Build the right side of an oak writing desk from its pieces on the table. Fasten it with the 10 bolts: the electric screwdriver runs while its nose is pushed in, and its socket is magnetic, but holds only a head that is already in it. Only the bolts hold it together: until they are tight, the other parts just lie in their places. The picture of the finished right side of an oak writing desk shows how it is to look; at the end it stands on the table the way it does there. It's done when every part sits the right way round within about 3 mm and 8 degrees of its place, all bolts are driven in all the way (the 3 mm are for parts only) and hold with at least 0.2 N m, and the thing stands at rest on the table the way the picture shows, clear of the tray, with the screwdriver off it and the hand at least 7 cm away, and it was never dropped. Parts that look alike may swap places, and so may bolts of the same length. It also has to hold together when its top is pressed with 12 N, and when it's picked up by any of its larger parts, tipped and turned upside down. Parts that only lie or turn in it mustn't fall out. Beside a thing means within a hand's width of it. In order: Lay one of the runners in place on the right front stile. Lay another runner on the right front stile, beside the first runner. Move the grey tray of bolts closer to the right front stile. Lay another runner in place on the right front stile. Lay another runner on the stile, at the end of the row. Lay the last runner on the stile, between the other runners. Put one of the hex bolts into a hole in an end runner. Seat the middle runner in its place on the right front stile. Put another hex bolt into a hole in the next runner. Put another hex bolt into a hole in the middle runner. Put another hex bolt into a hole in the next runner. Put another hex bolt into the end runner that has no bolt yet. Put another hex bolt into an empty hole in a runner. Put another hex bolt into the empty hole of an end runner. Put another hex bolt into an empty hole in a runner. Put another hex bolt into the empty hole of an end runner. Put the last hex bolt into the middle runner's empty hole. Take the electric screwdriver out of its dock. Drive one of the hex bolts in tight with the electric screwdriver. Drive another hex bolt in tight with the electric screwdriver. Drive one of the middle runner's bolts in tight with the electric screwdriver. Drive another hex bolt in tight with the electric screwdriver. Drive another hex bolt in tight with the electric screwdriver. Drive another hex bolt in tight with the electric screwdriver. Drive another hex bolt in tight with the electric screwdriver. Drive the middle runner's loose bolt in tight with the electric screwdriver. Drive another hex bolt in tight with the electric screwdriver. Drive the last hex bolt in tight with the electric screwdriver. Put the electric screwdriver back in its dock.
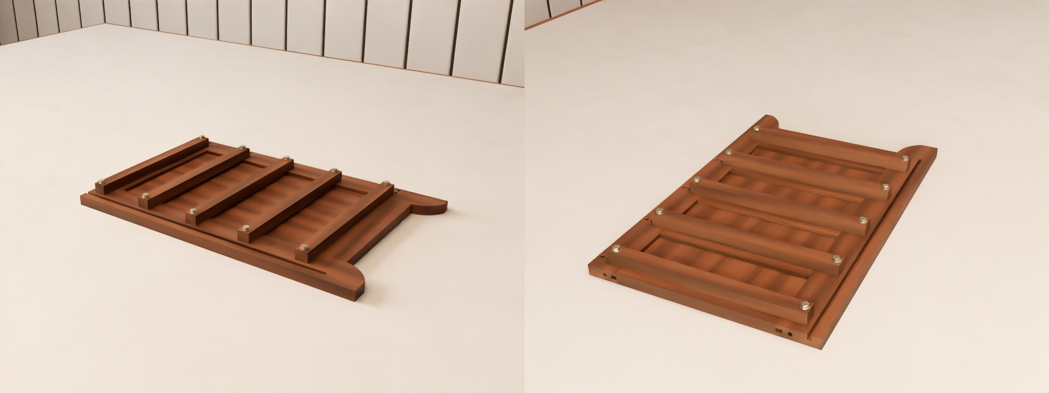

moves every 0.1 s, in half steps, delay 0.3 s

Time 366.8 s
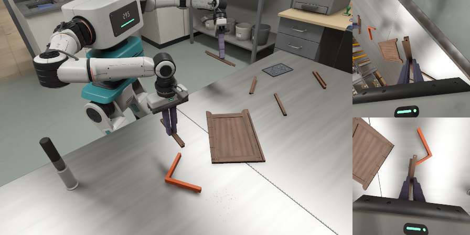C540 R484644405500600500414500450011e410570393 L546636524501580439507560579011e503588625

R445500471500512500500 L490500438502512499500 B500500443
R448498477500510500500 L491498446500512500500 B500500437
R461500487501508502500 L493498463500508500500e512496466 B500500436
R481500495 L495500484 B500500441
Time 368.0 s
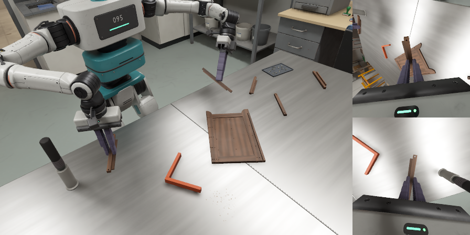C540 R436644386499600500401499483011e364569400 L536636476479580443534560572011e530589585

hold
R500500500
R501500501 L501500501
hold
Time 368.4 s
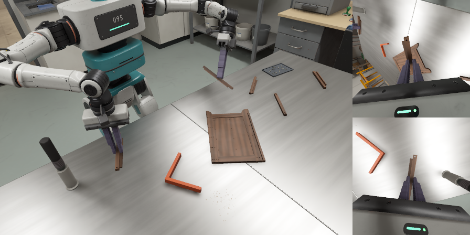C540 R438644386499600500402499481011e365569400 L536636478480580443533560573011e529588587

L500500500
hold
hold
hold
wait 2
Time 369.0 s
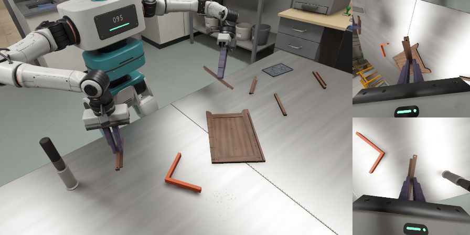C540 R438644386499600500402499481011e366569400 L536636478480580443533560573011e529588587

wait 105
L503502494
L506508476503498497500
L509514457507494493500
L513518447512488487500
L515518441516482479500
L515520441518480476500
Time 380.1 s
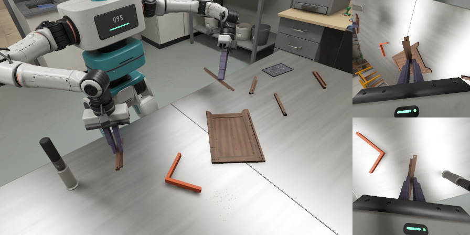C540 R438644386499600500402499481011e366569400 L537638475482581444533559574011e530589585

L515524441518480476500
L515526444517482478500
L514526445517482478500
L514528445518480476500
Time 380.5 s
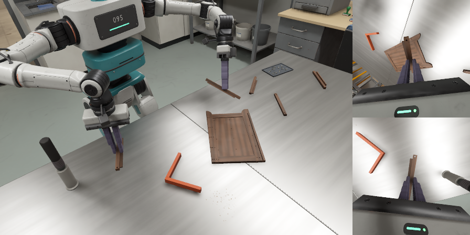C540 R438644386499600500402499481011e366569400 L540642462501589454530543585011e533589569

L514534448518480476500
L513538453517482478500
L512544460517482478500
L507548466517482478500
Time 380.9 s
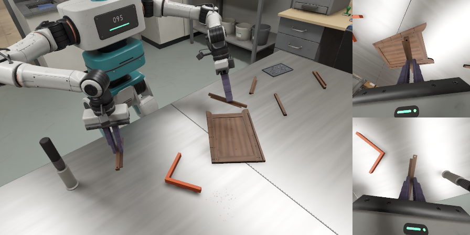C540 R438644386499600500402499481011e366569400 L544650448524593471522524595011e530589542

L504550471519482479500
L500550482517484481500
L500548492512488484500
L500542500507492490500
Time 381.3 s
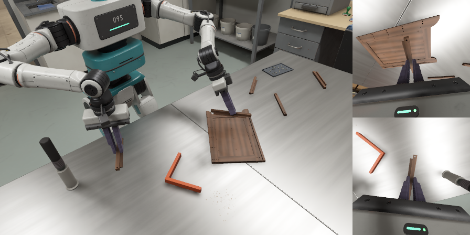C540 R438644386499600500402499481011e366569400 L546659440540590486513510599011e524590527

L500532503505496494500
L499522501
L499514499
L500506500
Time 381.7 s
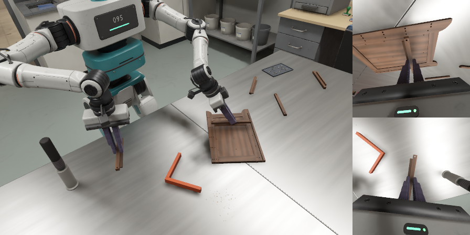C540 R438644386499600500402499481011e366569400 L546669439551586498504500600011e513595513

hold
hold
hold
hold
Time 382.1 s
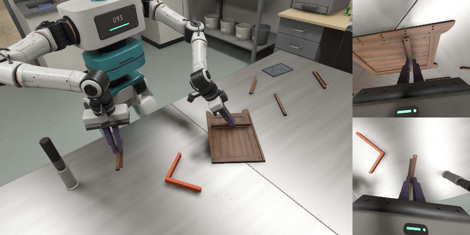C540 R438644386499600500402499481011e366569400 L546671439551586498504499600011e512596513

L500500500
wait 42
L500502500499500501500
L499504499499500504500
L499506499
L499506499500500503500
L500504500
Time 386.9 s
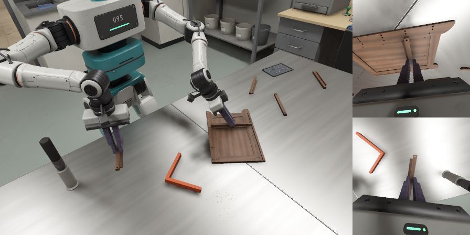C540 R438644386499600500402499481011e366569400 L546671439550587498504500600011e512596513

L503502500
L504500501
hold
L501502501500500497500
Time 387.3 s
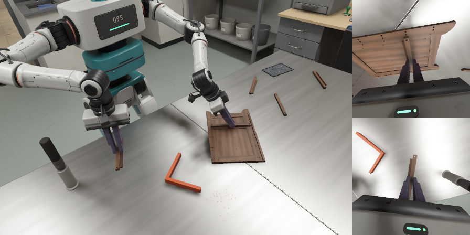C540 R438644386499600500402499481011e366569400 L546672438548587498504500600011e512596513

L501504501500500494500
hold
L501504499
hold
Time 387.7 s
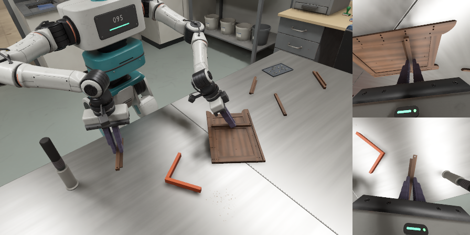C540 R438644386499600500402499481011e366569400 L546673439550586498504500600011e512596513

L501506501
L500506503
L499508501
L500506500
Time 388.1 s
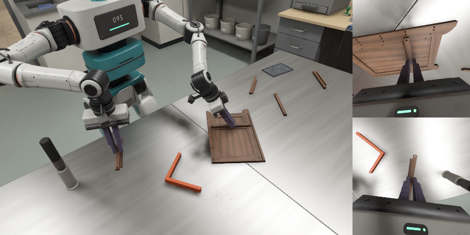C540 R438644386499600500402499481011e366569400 L546673438550586498504500600011e512596512

L500504500
L499502501
hold
hold
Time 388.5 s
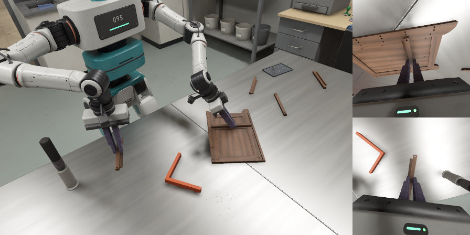C540 R438644386499600500402499481011e366569400 L546673438551586498504500600011e512596513

hold
hold
hold
hold
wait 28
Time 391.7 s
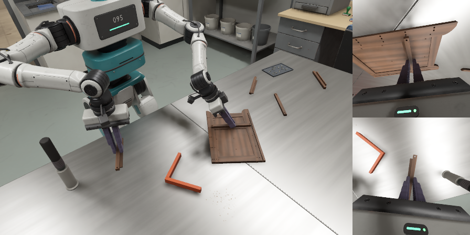C540 R438644386499600500402499481011e366569400 L546673439551586498504500600011e512596513

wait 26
L500502500500500500514
hold
hold
hold
L501496499
L500478500
R503500500 L499456504501500501500
L496440526500500506500
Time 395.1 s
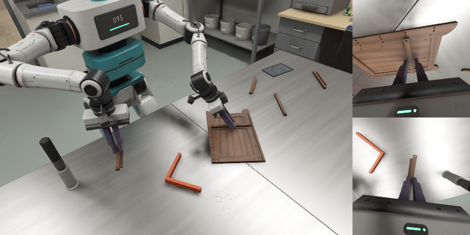C540 R438644386499600500402499481011e366569400 L546673439551586498504500600025e512597513

L489436549500500508500
R500498500 L484442572501500511500
L478454585501500511500
L478466593501498511500
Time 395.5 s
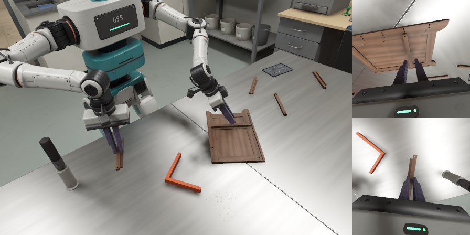C540 R439644386499600500402499481011e366569400 L545663443549587498504500600025e519591519

L480474595502498513500
L477480595502500513500
L473486596502500513500
L473488599502498513500
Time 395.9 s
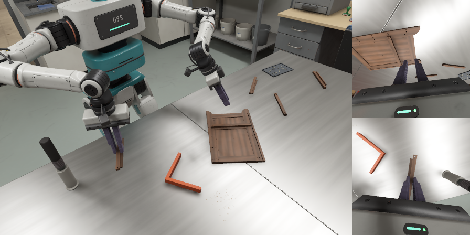C540 R439644386499600500402500481011e366569400 L541654458543590497505501600025e528587534

L475488601502498513500
L480488592503498511500
L483490579502500510500
L485492565503500508500
